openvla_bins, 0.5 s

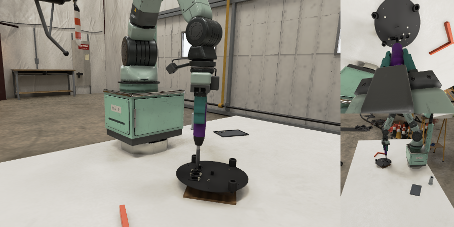R 82 11 678, -3 98 18, -20 17 -96, 34. Camera 1091, 2 -98 -19

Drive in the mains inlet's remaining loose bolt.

128 129 128 128 128 128 0
